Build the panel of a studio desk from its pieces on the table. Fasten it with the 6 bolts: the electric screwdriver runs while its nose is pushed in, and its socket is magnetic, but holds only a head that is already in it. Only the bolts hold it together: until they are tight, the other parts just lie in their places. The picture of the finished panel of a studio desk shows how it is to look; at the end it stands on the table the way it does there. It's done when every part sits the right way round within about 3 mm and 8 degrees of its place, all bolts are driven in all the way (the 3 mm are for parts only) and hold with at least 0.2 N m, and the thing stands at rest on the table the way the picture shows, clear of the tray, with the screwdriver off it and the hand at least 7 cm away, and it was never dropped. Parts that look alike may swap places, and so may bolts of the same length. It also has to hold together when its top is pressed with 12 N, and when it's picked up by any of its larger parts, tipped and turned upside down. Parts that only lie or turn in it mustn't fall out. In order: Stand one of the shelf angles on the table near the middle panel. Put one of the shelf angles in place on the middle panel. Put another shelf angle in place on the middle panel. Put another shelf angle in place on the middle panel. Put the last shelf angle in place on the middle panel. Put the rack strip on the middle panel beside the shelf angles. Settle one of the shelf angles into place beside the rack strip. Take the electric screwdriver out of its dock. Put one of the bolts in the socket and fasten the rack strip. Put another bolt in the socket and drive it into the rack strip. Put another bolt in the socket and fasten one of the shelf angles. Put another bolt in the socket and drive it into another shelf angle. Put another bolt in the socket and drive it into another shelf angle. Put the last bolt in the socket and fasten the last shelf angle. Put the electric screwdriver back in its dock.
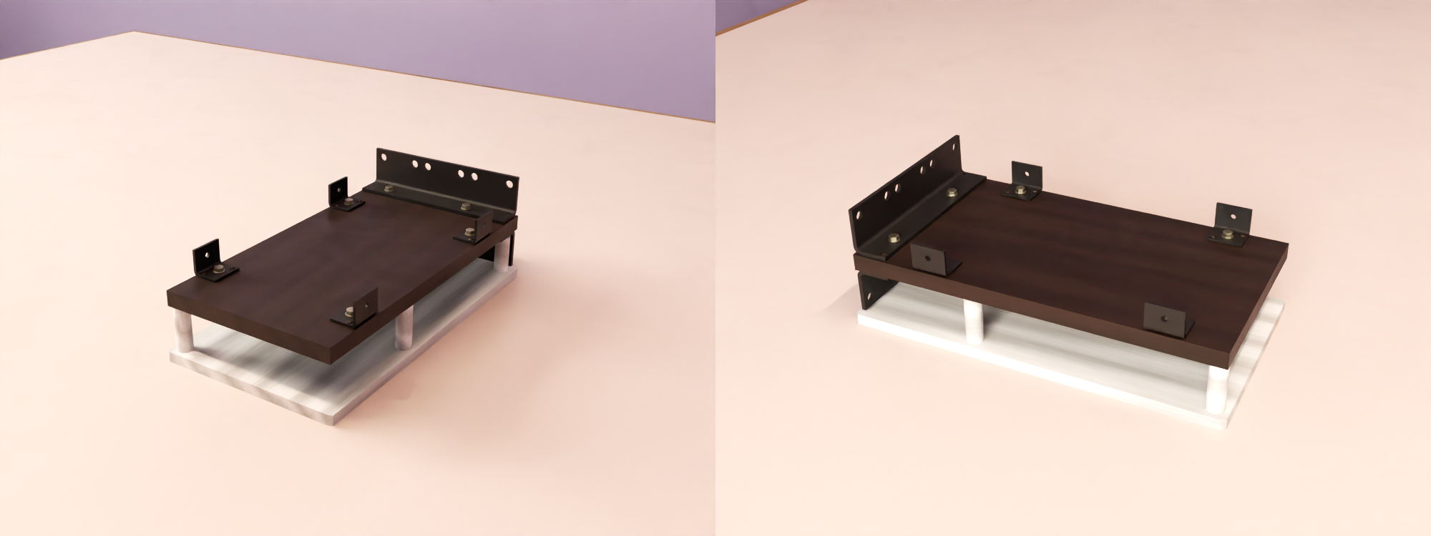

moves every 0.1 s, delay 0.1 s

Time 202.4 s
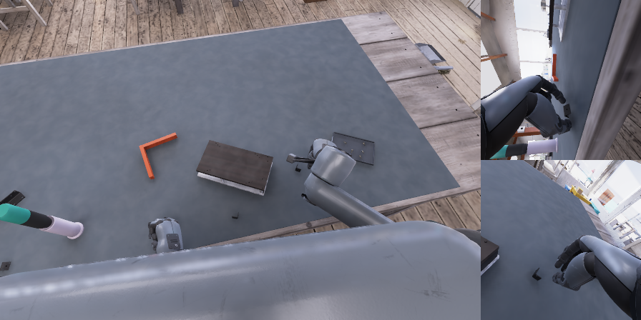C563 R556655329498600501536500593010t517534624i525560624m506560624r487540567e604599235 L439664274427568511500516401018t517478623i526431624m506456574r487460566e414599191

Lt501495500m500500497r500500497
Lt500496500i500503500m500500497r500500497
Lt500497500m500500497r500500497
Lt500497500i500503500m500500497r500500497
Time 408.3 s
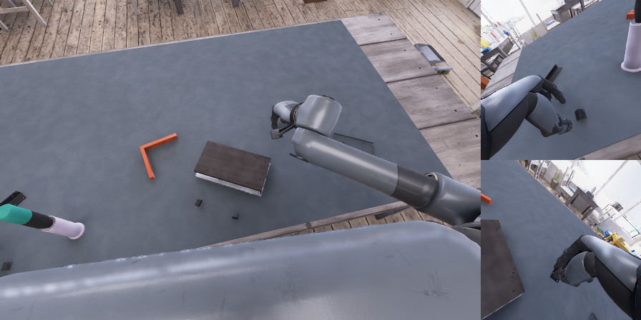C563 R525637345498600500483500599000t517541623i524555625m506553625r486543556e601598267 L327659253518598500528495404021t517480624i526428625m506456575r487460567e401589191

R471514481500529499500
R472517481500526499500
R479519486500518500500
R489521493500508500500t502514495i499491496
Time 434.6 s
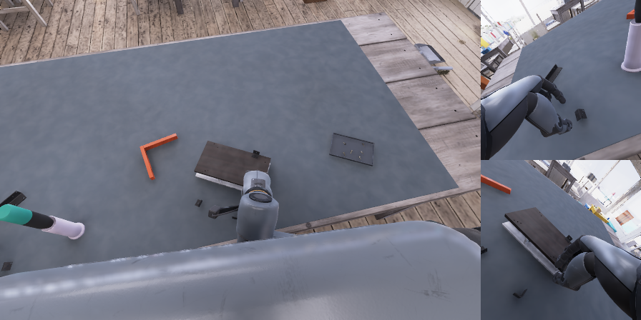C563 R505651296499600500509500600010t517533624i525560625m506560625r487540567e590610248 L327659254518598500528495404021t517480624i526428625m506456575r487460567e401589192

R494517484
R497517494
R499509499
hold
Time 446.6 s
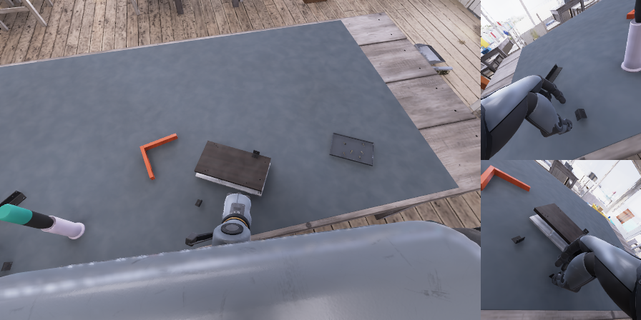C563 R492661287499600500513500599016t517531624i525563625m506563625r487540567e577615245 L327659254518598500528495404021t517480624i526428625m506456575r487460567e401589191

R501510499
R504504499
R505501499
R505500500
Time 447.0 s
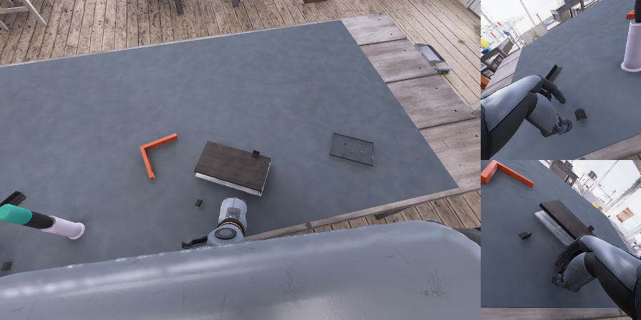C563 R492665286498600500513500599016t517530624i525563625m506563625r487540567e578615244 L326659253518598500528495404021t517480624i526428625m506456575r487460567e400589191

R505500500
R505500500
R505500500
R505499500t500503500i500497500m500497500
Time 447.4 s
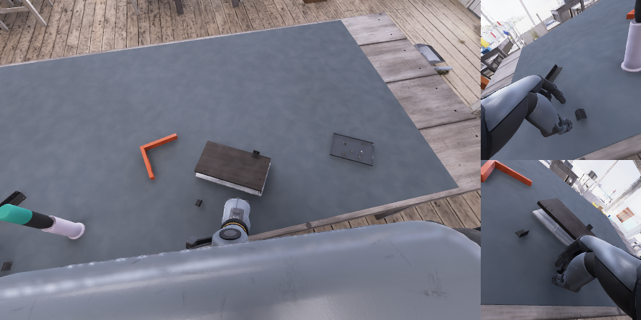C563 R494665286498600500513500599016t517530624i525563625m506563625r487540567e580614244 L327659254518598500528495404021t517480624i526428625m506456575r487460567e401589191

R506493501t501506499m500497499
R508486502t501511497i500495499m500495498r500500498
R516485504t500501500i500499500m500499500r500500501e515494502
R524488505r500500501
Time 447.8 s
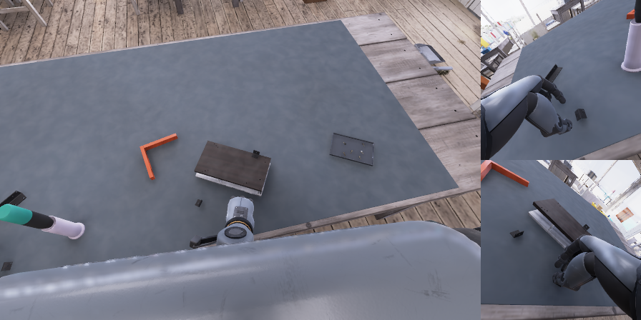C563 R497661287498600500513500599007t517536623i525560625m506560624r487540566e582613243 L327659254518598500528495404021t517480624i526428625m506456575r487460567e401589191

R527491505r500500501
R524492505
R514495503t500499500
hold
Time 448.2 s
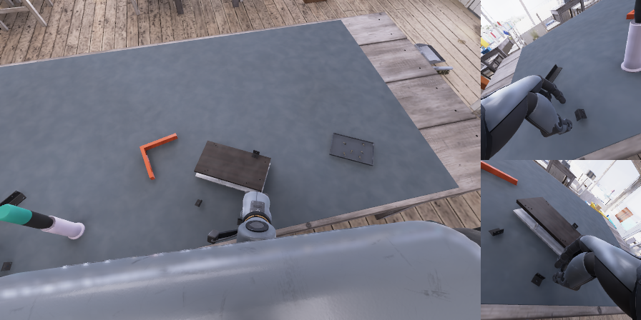C563 R508656289498600500513500599009t517534624i525560625m506560625r487540567e593608243 L326659254518598500528495404021t517480624i526428625m506456575r487460567e400589191

hold
hold
hold
hold
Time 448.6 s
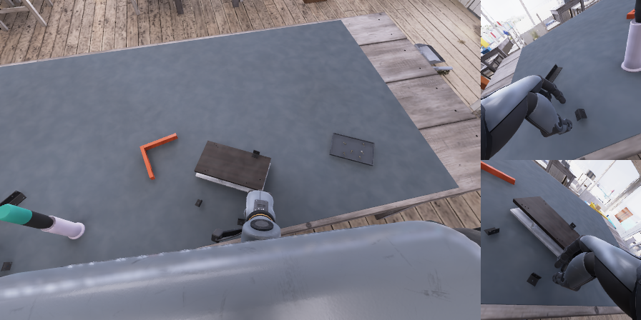C563 R508656289498600500513500599010t517534624i525560625m506560625r487540567e593608243 L327659254518598500528495404021t517480624i526428625m506456575r487460567e401589191

hold
hold
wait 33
R499501497t500496500i500504500m500504500
R494504487t500490500i501510500m500510500e496502498
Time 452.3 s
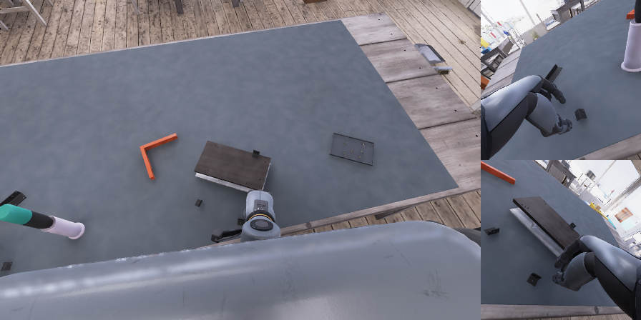C563 R508656289498600500513500599010t517534624i525560625m506560625r487540567e593608242 L327659253518598500528495404021t517480624i526428625m506456575r487460567e401589191

R489506477t500485500i501514500m500515500
R487507473500499500500t500483500i502517500m500517500
R487508472t500482500i502517500m500517500
R489509475500499500500t500487500i501513500m500512500
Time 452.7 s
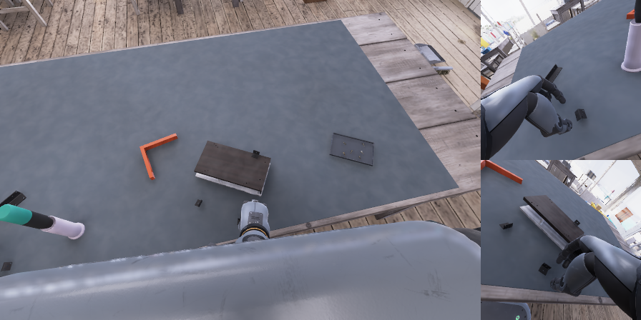C563 R503659279499600500512500599044t517517624i526577625m506577625r487540567e589610239 L327659254518598500528495404021t517480624i526428625m506456575r487460567e401589191

R492511482
R496513493
R500511500m500501500
R502505506e502500506
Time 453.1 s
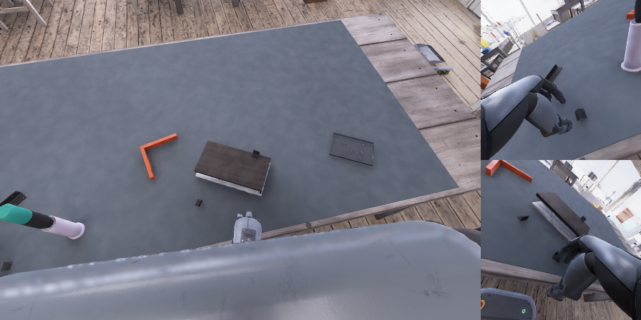C563 R500664273499600500512500599063t517507624i527587625m506586625r487540567e587611237 L327659254518598500528495404021t517480624i526428625m506456575r487460567e401589191

R502502508
R501501509
R501502509
R501502509
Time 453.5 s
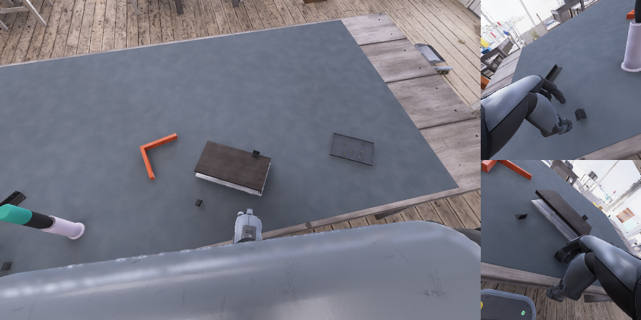C563 R501665276498600500512500599064t517507624i527587625m506587625r487540567e588611239 L327659253518598500528495404021t517480624i526428625m506456575r487460567e401589191

R502499508
R502491506
R504486508t500504500i500496500m500495500
R509486515t500510500i499491500m500490500
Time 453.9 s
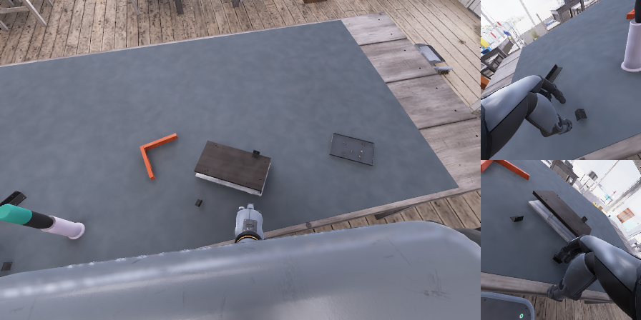C563 R502664279499600500512500599064t517507624i527587625m506587625r487540567e588610240 L327659253518598500528495404021t517480624i526428625m506456575r487460567e401589191

R513488521t500511500i499489500m500488500e512494511
R513489521t500511500i499489500m500488500
R511491517t500510500i499488500m500488500
R506495509t500509500i499487500m500487500
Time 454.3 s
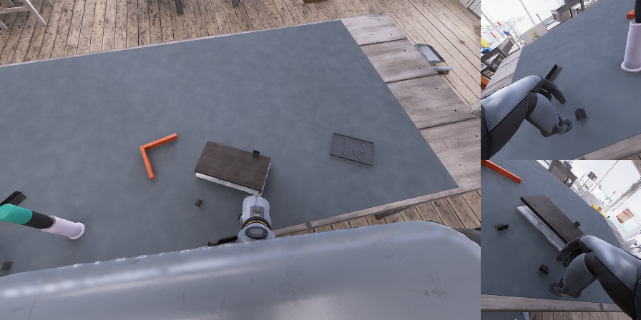C563 R507658288498600500512500599038t517519624i526574625m506573625r487540567e593608243 L326659253518598500528495404021t517480624i526428625m506456575r487460567e400589191

Rt500510500i499488500m500492500
Rt500510500i499493500m500494500
Rt500502499i500498499m500498499
Rt501506498i500495498m500494498r500500498
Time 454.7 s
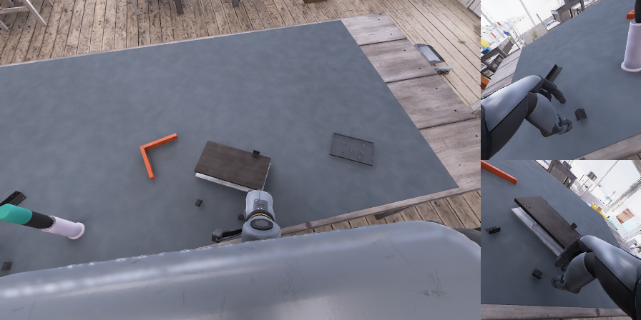C563 R508657289498600500512500599015t517531624i525561625m506562625r487540567e593608244 L327659254518598500528495404021t517480624i526428625m506456575r487460567e401589191

Rt501511496i499493498m500493497r500500497
Rt501514496i499492498m500492497r500500497
Rr500500497
Rm500498499r500500497
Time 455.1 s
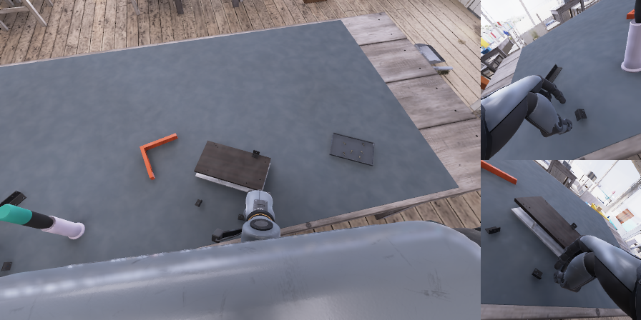C563 R508657289499600500512500599000t518540621i524555623m506555622r487540564e593608244 L327659254518598500528495404021t517480624i526428625m506456575r487460567e401589191

Rr500500497
Rt499491504i501506502m500507503r500500504
Rt500492503
Rt500492503
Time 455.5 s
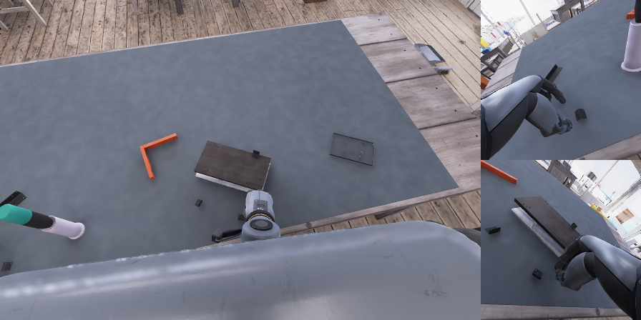C563 R508657289499600500512500599002t517539622i524557624m506556623r487540564e593608244 L327659253518598500528495404021t517480624i526428625m506456575r487460567e401589191

Rt500497501
hold
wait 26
R500499501500498500500
R498494505500488500500
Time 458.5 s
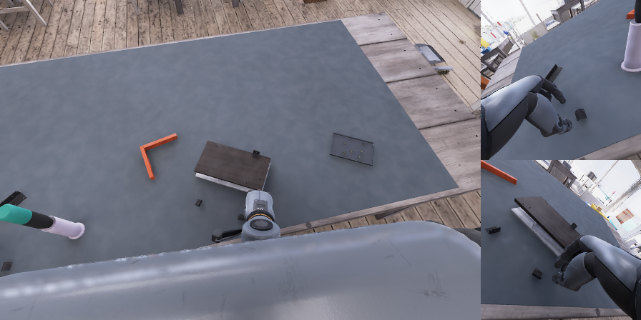C563 R508657289499600500511500599010t517533624i525560625m506560624r487540566e594607244 L327659254518598500528495404021t517480624i526428625m506456575r487460567e401589191

R496489510500477500500
R495487513500472500500e523480529
R495486514500470501500
R496485514500469501500
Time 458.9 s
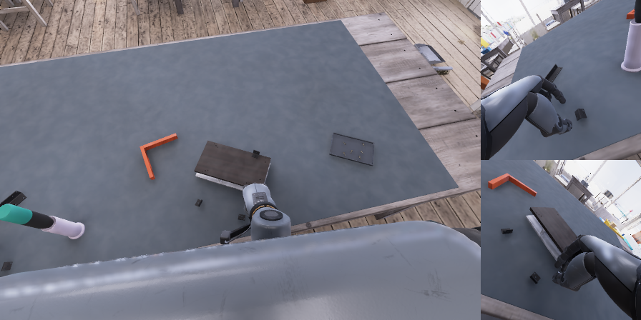C563 R506653294499600500477499597010t517533624i525560625m506560624r487540566e602600255 L326659254518598500528495404021t517480624i526428625m506456575r487460567e401589192

R496485514500469500500
R495486513500469500500
R494489512499469501500e514468535
R494491510499469501500
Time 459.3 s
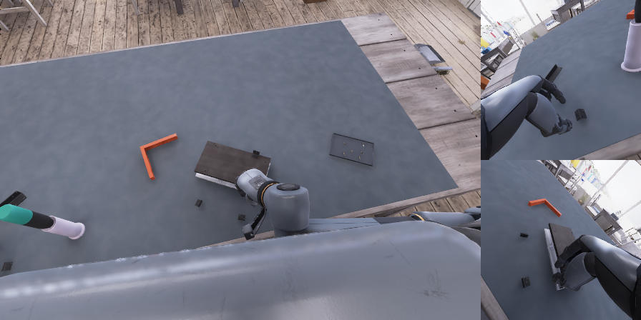C563 R504647299499600500435499576010t517533624i525560625m506560624r487540566e610587269 L327659254518598500528495404021t517480624i526428625m506456575r487460567e401590192

R495492508499469500500
R495493505500469500500
R494495503500469501500
R494497502499469501500
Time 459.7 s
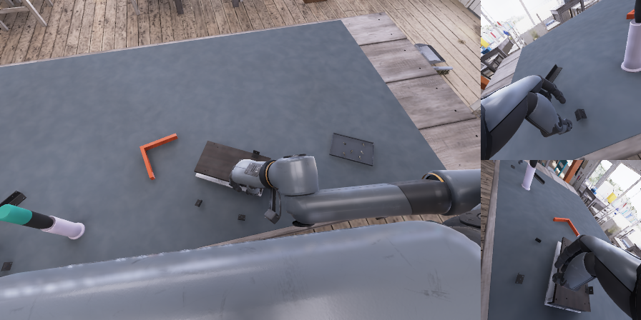C563 R502644302499600500408499538010t517533624i525560625m506560624r487540566e611574283 L327659253518598500528495404021t517480624i526428625m506456575r487460567e401589191

R495498501499469500500
R495499499499469500500
R495500497499469500500
R495501495499469500500
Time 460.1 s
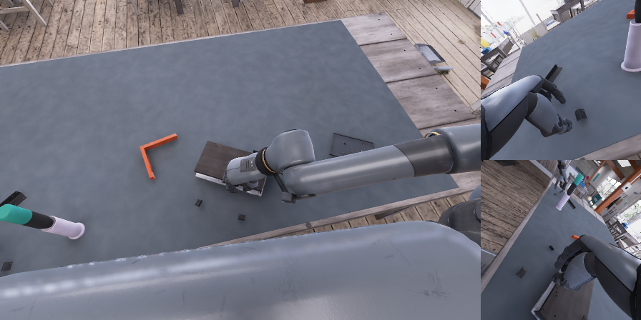C563 R500643302499600499400499492010t517533624i525560625m506560624r487540566e605561298 L327659253518598500528495404021t517480624i526428625m506456575r487460567e401589191

R495503494499469500500
R495506492500469499500
R494507490500469499500
R494508487499468499500
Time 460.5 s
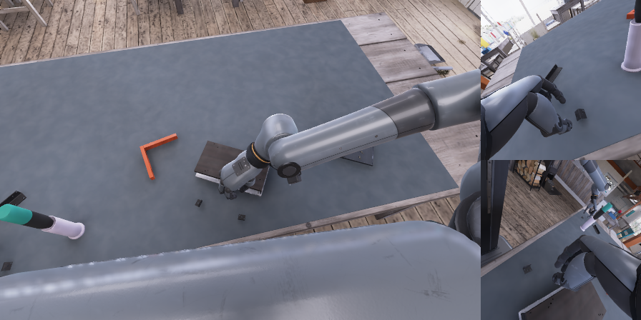C563 R498645299500600499414500448010t517533624i525560625m506560624r487540566e592552311 L327659253518598500528495404021t517480624i526428625m506456575r487460567e401589191

R495509485499468499500
R495510484499469500500e470510513
R495512484500469500500
R495512484500469500500
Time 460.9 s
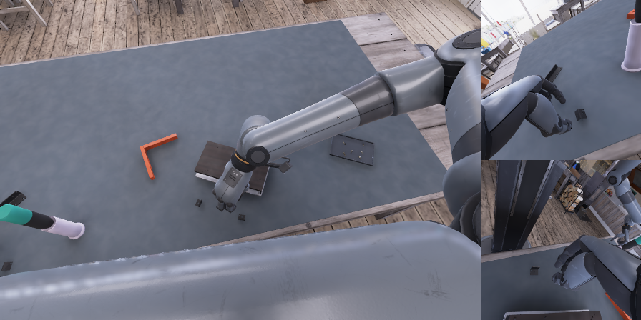C563 R496649293500600499448499415010t517533624i525560625m506560624r487540566e579556317 L326659253518598500528495404021t517480624i526428625m506456575r487460567e401589191

R495512483500470499500
R496513487500476499500
R498514492500484500500
R500509496500492500500
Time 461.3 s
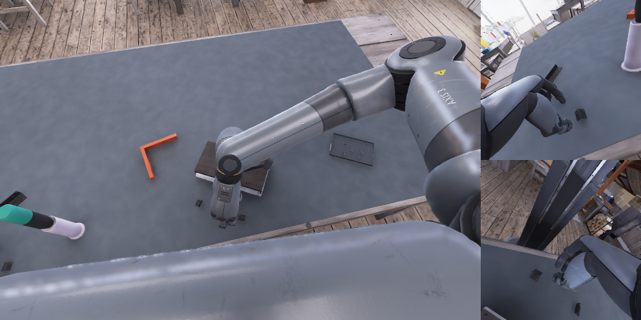C563 R494655287501600499485499401010t517533624i525560625m506560624r487540566e568562319 L327659254518598500528495404021t517480624i526428625m506456575r487460567e401590191

R501503499
hold
R500500500500500500500
hold
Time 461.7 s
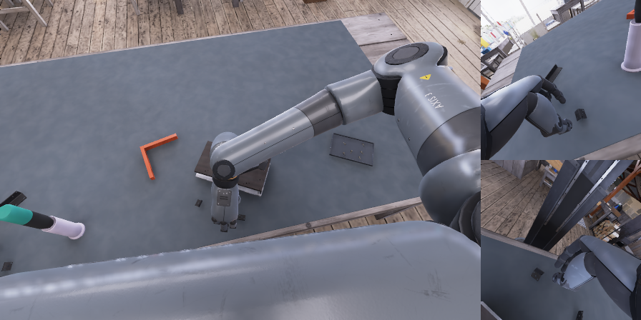C563 R494657287501600499490499401010t517533624i525560625m506560624r487540566e567563319 L327659253518598500528495404021t517480624i526428625m506456575r487460567e401590191

hold
hold
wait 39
R507503500500501500500e504497500
R517506500
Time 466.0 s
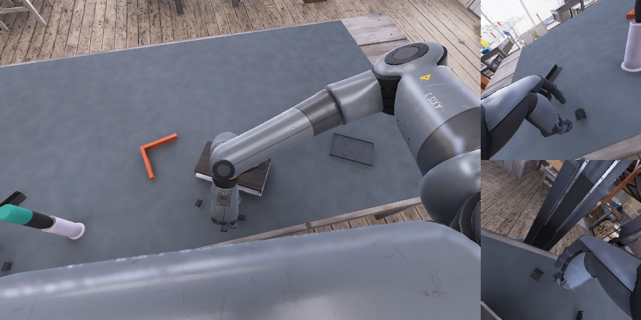C563 R494657287501600499489499401010t517533624i525560625m506560624r487540566e568562319 L327659253518598500528495404021t517480624i526428625m506456575r487460567e401590191

R520509500500501501500
R516511500500502501500
R509509500
R504504500
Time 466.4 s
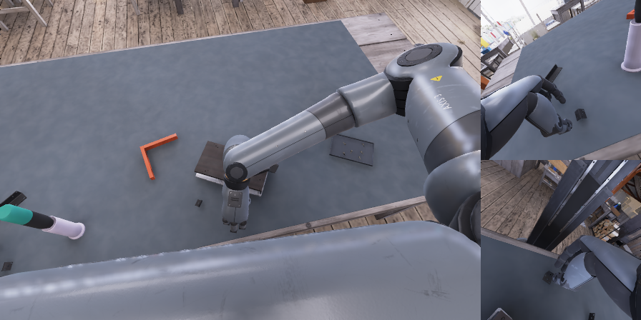C563 R501661287500600499487499401010t517533624i525560625m506560624r487540566e573563317 L326659254518598500528495404021t517480624i526428625m506456575r487460567e400590192

hold
hold
hold
hold
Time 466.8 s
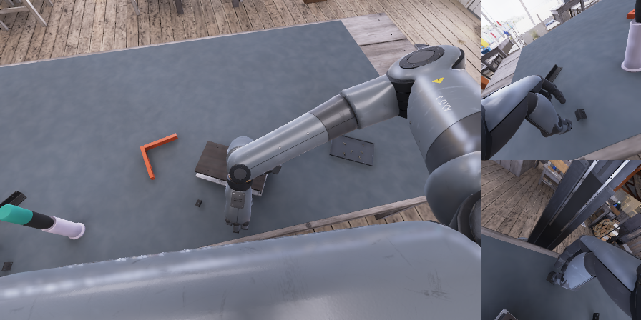C563 R502661287501600499487499401010t517533624i525560625m506560624r487540566e573563317 L327659254518598500528495404021t517480624i526428625m506456575r487460567e401590191

R500501500
R499503499
R500505499
R500505500
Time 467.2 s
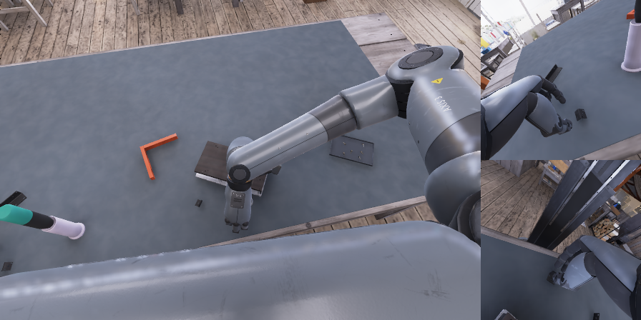C563 R502662287501600499487499401010t517533624i525560625m506560624r487540566e573564317 L327659253518598500528495404021t517480624i526428625m506456575r487460567e401590191

R501504500
R501504500
R500504500
R500504499
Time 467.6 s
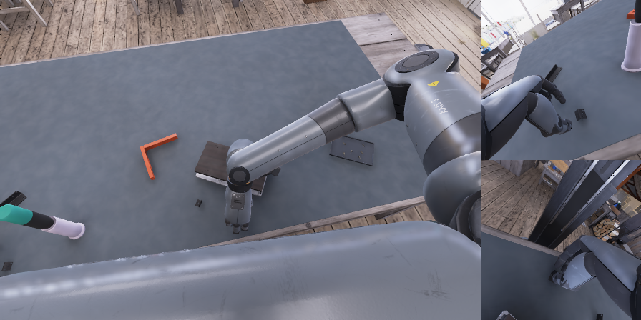C563 R502664287501600499487499401010t517533624i525560625m506560624r487540566e572565317 L327659253518598500528495404021t517480624i526428625m506456575r487460567e401590191

R500504500
R500503500
R500502500
R501502500
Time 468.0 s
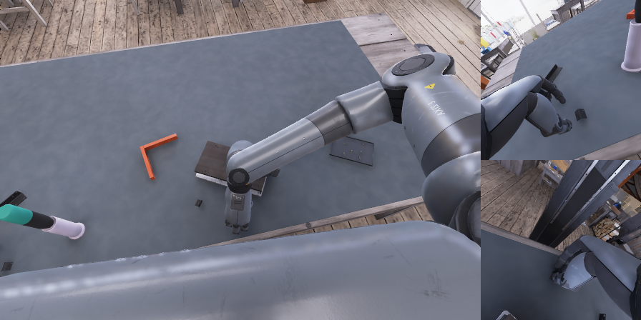C563 R502666287501600499487499401010t517533624i525560625m506560624r487540566e572566316 L327659253518598500528495404021t517480624i526428625m506456575r487460567e401590191

R501502500
R500502500
R500502500
R500500500
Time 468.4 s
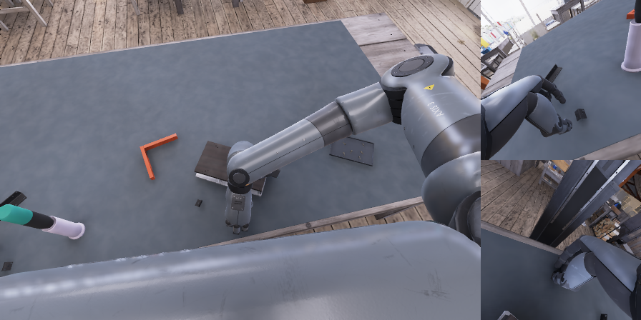C563 R502666287501600499487500401010t517534624i525560625m506560624r487540566e572566316 L327659254518598500528495404021t517480624i526428625m506456575r487460567e401590192

hold
hold
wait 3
Rt500501500i500498500m500499500
Ri500495500m500496500
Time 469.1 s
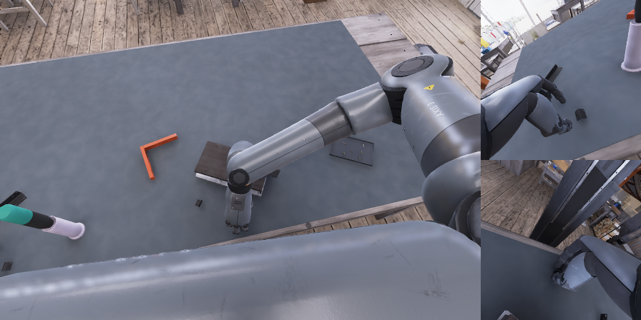C563 R502666287501600499487499401010t517533624i525560625m506560624r487540566e572566316 L327659254518598500528495404021t517480624i526428625m506456575r487460567e401590191

hold
Ri499495500m500496500
Ri500495500m500495500
hold
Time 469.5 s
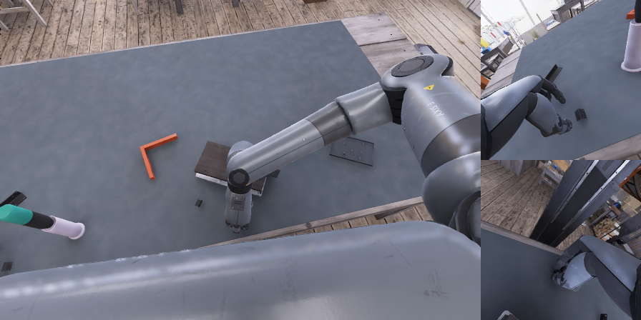C563 R502666287501600499487499401004t517533624i524554625m506554624r487540566e572566316 L327659253518598500528495404021t517480624i526428625m506456575r487460567e401590191

Rt500505499i500498499m500500499
Rt501509498m500500499r500500498
Ri500498499m500500499r500500497
Rt501508498i500496499m500497499
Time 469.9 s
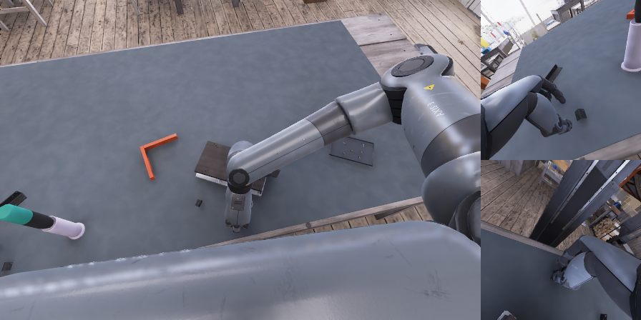C563 R502666287501600499487500401000t517537623i524553625m506554624r487540565e572566316 L327659253518598500528495404021t517480624i526428625m506456575r487460567e401590191

Ri500494498r500500497
Rt501508497m500496498r500500497
Rt501510497i499493497m500496498
Rt501511496m500495498r500501498
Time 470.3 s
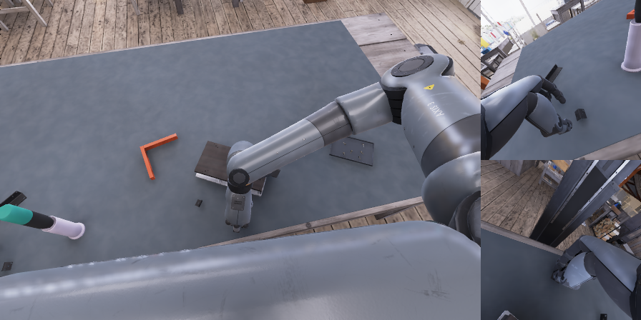C563 R502666287501600499487500401000t517538623i524552624m506553623r487540561e572566316 L327659254518598500528495404021t517480624i526428625m506456575r487460567e401590192

Rt501512496r500501498
Rt501513496i499493497r500501498
Ri499492497m500495498r500501498
Rt502514495m500494497r500501498
Rr500501498
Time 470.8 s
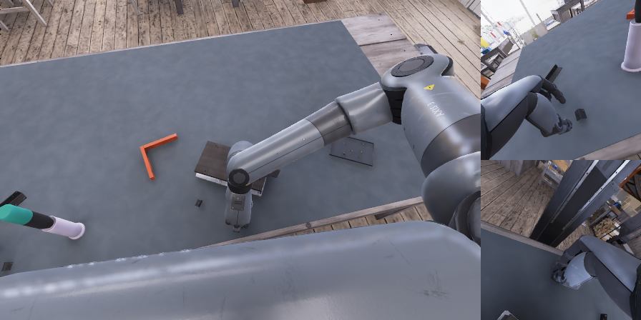C563 R502666287501600499487499401000t517538623i524552624m506552624r487542559e572566316 L327659254518598500528495404021t517480624i526428625m506456575r487460567e401590192

hold
hold
Ri499491496
hold
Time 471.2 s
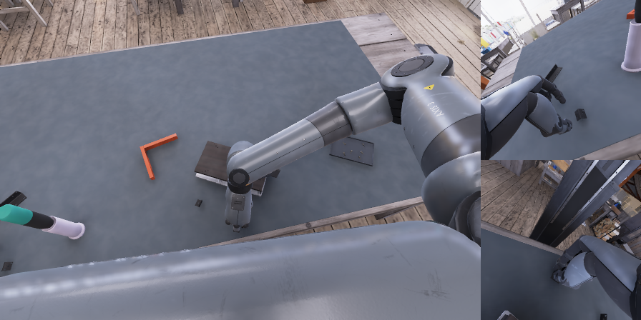C563 R502666287501600499487499401000t517538623i524552625m506552624r486543557e572566316 L327659254518598500528495404021t517480624i526428625m506456575r487460567e401590191

hold
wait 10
R500499500
R500491500
R499479502500502500500
